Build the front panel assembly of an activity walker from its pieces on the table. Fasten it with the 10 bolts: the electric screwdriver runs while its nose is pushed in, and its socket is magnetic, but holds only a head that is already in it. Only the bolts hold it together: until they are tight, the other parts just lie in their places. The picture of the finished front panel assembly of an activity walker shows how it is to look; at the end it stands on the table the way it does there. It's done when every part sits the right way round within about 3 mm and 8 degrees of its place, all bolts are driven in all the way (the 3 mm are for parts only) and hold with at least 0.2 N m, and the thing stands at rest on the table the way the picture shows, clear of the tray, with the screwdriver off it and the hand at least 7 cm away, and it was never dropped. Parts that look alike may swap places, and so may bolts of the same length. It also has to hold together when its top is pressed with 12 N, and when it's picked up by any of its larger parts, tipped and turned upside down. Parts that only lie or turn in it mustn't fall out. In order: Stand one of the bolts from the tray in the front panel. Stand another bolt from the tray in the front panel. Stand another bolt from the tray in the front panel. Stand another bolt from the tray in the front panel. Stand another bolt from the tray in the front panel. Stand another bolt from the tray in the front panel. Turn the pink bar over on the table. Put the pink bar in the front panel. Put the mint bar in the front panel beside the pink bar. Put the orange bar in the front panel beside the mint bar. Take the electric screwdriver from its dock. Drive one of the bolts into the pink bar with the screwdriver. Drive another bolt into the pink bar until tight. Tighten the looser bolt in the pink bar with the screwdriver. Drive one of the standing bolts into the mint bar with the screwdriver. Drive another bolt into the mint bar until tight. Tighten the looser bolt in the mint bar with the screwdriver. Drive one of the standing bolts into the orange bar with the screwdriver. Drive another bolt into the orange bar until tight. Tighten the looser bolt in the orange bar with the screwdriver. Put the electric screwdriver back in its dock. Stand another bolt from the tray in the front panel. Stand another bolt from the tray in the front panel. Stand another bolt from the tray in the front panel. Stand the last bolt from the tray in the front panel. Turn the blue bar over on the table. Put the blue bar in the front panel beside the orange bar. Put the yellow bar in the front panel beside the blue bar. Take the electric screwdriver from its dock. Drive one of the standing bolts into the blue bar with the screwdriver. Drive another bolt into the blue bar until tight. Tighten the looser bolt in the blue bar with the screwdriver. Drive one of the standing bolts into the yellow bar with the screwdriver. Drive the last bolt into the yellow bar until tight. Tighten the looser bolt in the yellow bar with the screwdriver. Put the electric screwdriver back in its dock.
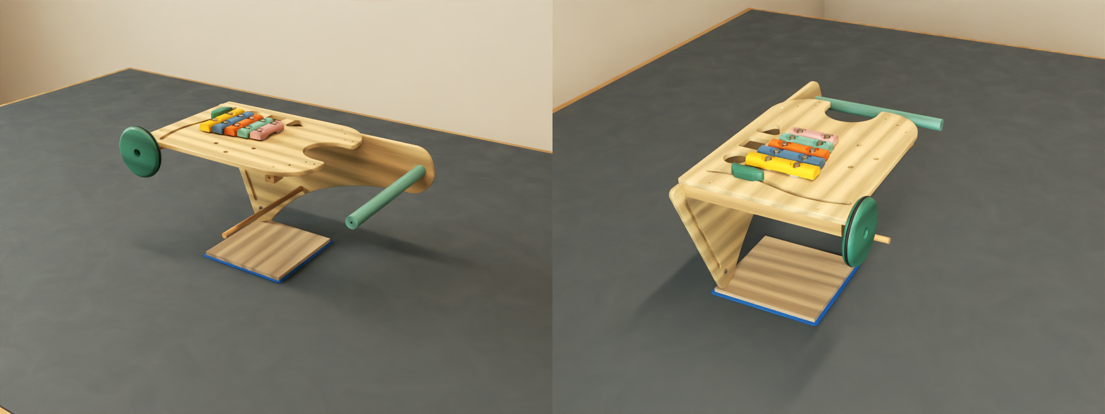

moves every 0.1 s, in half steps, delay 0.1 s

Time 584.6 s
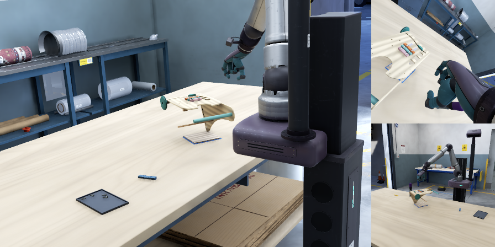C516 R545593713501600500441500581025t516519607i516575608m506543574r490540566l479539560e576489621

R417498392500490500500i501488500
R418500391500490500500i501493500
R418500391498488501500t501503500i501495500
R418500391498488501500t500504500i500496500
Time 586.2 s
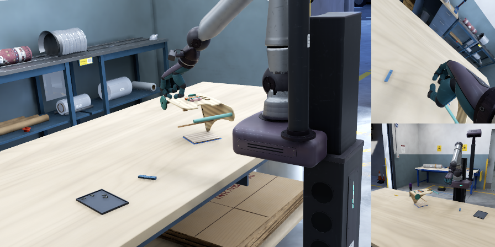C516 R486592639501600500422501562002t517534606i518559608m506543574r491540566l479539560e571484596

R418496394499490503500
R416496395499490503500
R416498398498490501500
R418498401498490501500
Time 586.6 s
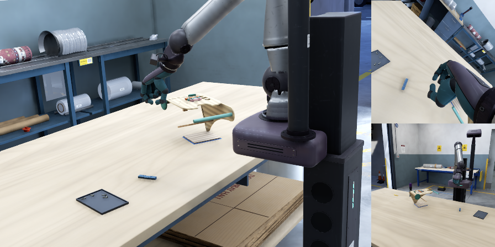C516 R473592623501600500419501558002t517534606i518559608m506543574r491540566l479539560e566485599

R420496400498490501500
R425496401500490500500e430516525
R432498411500490500500
R440498424498492501500
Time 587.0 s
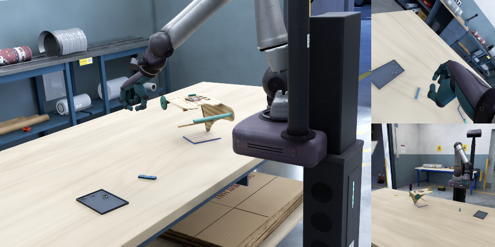C516 R459592606501600500415501553002t517534606i518559608m506543574r491540566l479539560e554487604

R453498443498494501500
R468496459
R483498475
R494498487
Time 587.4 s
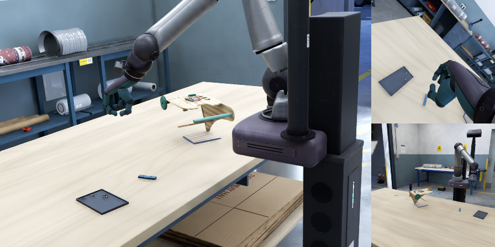C516 R449592594501600499413501550002t517534606i518559608m506543574r491540566l479539560e545490605

hold
hold
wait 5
R503502501
R503512501e498516501
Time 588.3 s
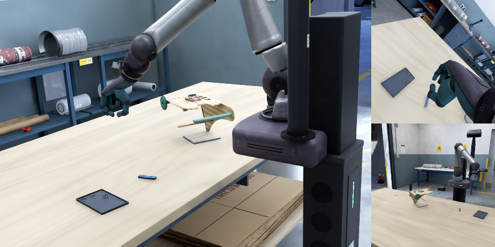C516 R448592593501600499413501550002t517534606i518559608m506543574r491540566l479539560e543490605

R503526501e500530500
R503540501e500546500
R502552499e502556499
R502564499e500568500
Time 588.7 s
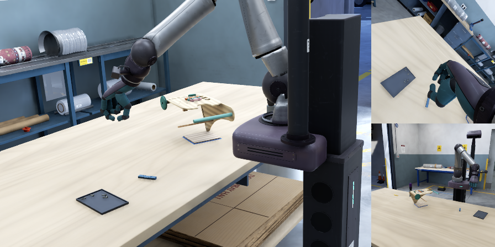C516 R448596593501600499413501550002t517534606i518559608m506543574r491540566l479539560e543494605

R503574501e500578500
R503580501e503588501
R503586501e507598500
R503588501e513606498
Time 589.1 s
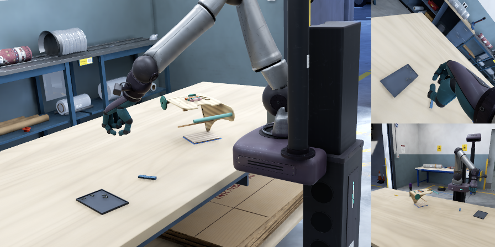C516 R448608593501600499413501550002t517534606i518559608m506543574r491540566l479539560e542505606

R503586501e519612497
R502582499e526618495
R502576499e531620496
R503568501e536618496
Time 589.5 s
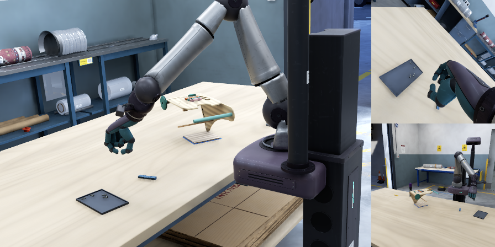C516 R448625593501600499413501549002t517534606i518559608m506543574r491540566l479539560e538519606

R503556501e542610494
R501544502e543600493
R500530500e542586494
Re540568495
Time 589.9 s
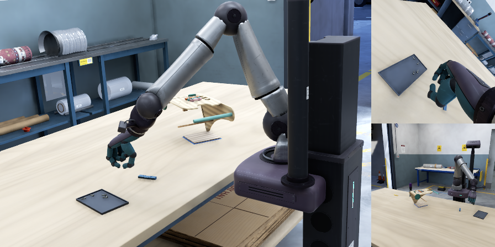C516 R448634593501600499413501549002t517534606i518559608m506543574r491540566l479539560e538526606

Re534552497
hold
hold
hold
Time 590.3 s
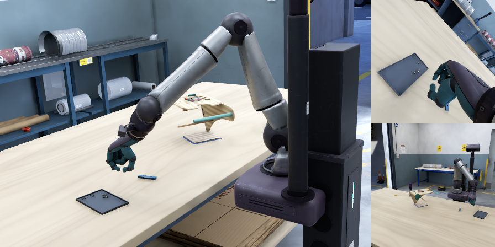C516 R448636593501600499413501550002t517534606i518559608m506543574r491540566l479539560e543534605

hold
R503500501
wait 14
R500498500500502500500
R491496497501512502500
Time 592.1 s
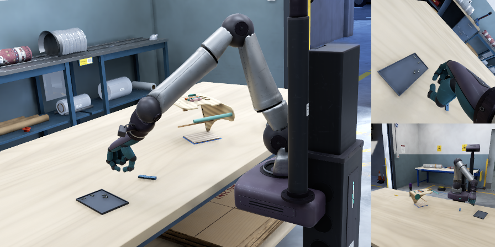C516 R448636593501600499413501550002t517534606i518559608m506543574r491540566l479539560e543534605

R481496493501524502500
R477500491500540500500
R476506492500552500500
R477510491500558500500
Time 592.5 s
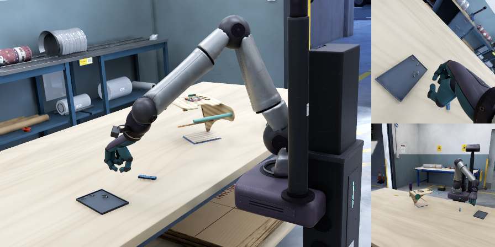C516 R445636592500600499420501560002t517534606i518559608m506543574r491540566l479539560e539535604

R477512491500560500500
R479512490500562500500e434542476
R478514493502562499500
R478516493502562499500
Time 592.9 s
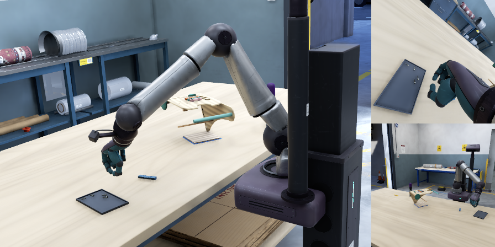C516 R441638590500600499446501584002t517534606i518559608m506543574r491540566l479539560e528541600

R478516493502560499500
R480518492501560502500
R483518492501560502500
R486522493500562500500
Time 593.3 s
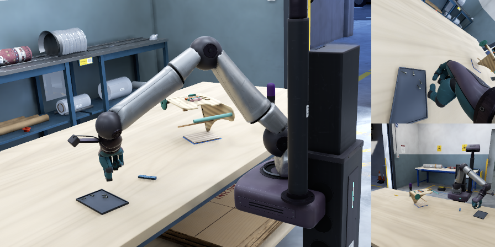C516 R437641589501600500480500598002t517534606i518559608m506543574r491540566l479539560e517549596

R489524495500560500500
R494528499500550500500
R499528498500536500500e465540494
R503522501500520500500
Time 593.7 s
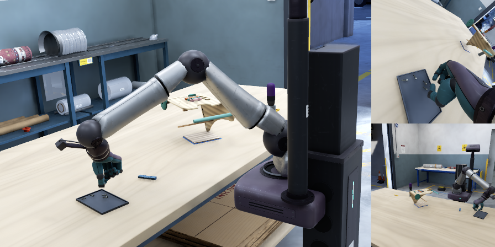C516 R434645588500600500515500599002t517534606i518559608m506543574r491540566l479539560e508558591

R503512501500510500500
R503504501
hold
hold
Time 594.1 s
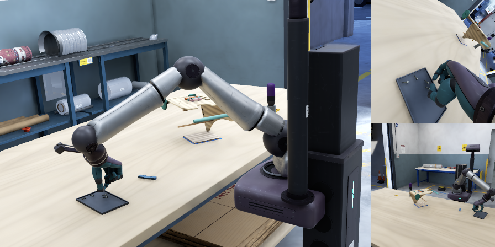C516 R434648588500600500524500597002t517534606i518559608m506543574r491540566l479539560e505561591

hold
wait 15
R500488500500502500500
R491468501500504500500
R477460501498506501500
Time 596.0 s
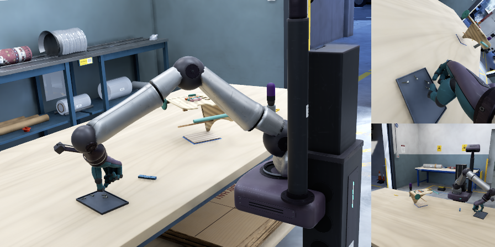C516 R434647588500600500525500597002t517534606i518559608m506543574r491540566l479539560e505561591

R456474503500510500500
R451502501500510500500
R462526501500508500500
R484532501
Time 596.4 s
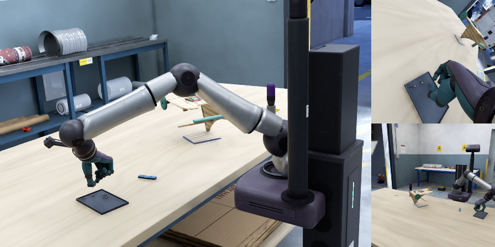C516 R427644588501600500530500596002t517534606i518559608m506543574r491540566l479539560e502565590

R498524501
R503512501501502502500
hold
hold
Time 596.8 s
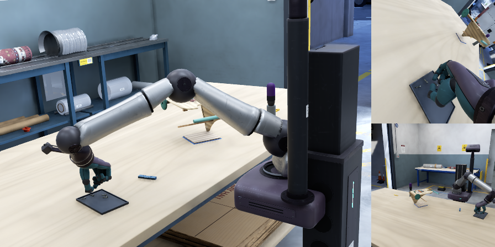C516 R426648588500600500531500595002t517534606i518559608m506543574r491540566l479539560e499569589

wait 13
R503500501
R501504502
R499506503
R497508507500498500500
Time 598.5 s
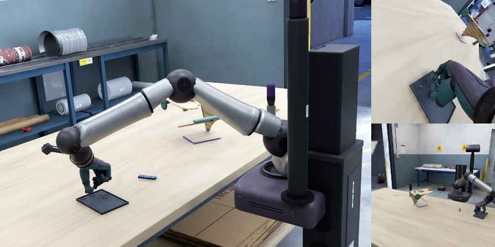C516 R426649588500600500531500595002t517534606i518559608m506543574r491540566l479539560e499569589

R497510507
R497512507
R499512506
R497510507
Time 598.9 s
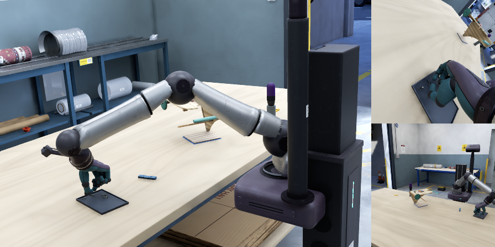C516 R425651589500600500530500595002t517534606i518559608m506543574r491540566l479539560e498571589

R497508507
R497508507
R498510504498498501500
R499508503
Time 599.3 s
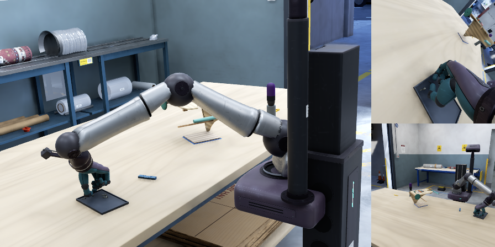C516 R424653590500600500531500595002t517534606i518559608m506543574r491540566l479539560e497572589

R500506500
R502504499500500500500
R503504501
R503504501
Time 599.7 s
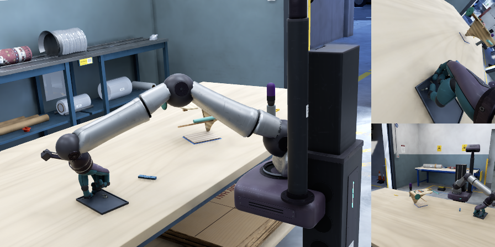C516 R423654590500600499530500595002t517534606i518560608m506543574r491540566l479539560e497573589

R503506501
R503498501
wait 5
Rt500503500i500497500
R500500500t500505500i500496500
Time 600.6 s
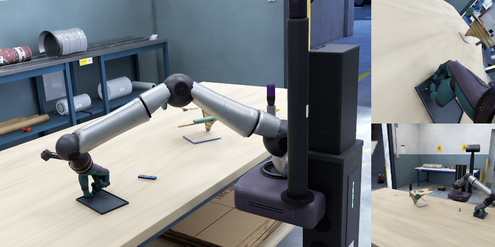C516 R423654590500600500530500595002t517534606i518559608m506543574r491540566l479539560e497573589

Ri500495500
Ri500495500
Ri500495500
Rt500502500
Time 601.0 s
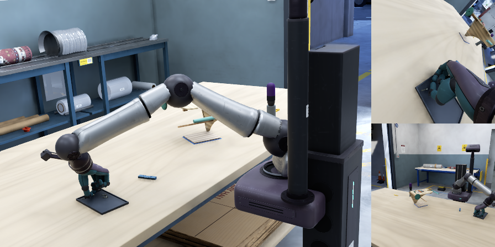C516 R423654590500600500530500595000t517539606i519554608m506543574r491540566l479539560e497573589

Rt500503500
Rt500504500i500498499
Rt501504497i501495496r500500499l500500499
Rt502509493i503489492m500500497r500500497l500500497
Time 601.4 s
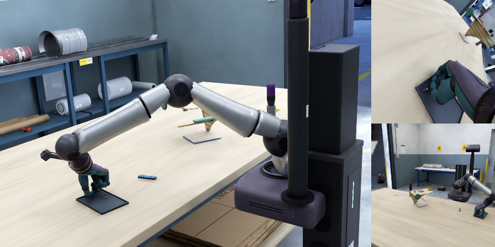C516 R423654590500600500530500595000t517540607i519553609m506543574r491540566l479539560e497573589

R503502501t503515489i504484488l501500497
Rm500500497r500500497
Rm500500497r500500497l501501498
Rm500500497l501500498
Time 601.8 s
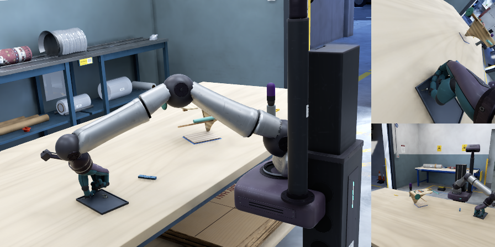C516 R423654590500600500530500595000t518540606i519553608m506543571r491540563l479539557e497573589

Rm500500497r499500497l500500498
Rm500500497r499500497l500500498
Rm500500497l500500498
R502496499m500500497r500501497l500501498
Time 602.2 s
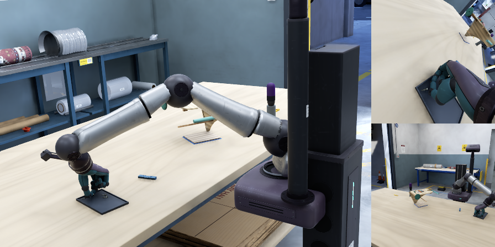C516 R423654590500600500530500595000t518540606i519552608m506543567r490540560l479540554e497573589

R502488499l500501498
R502472499m500501498
R503458501r500501499l500501499
R503462501r500502499l500501499
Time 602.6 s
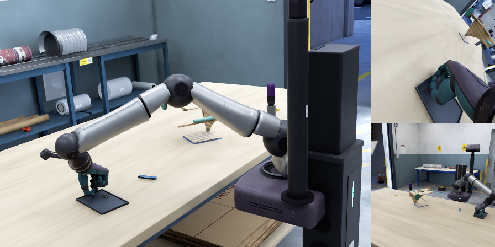C516 R423653590500600500530500595000t518540606i519552608m506543564r490541557l478541552e497572589

Rm500501499
hold
hold
R503498501
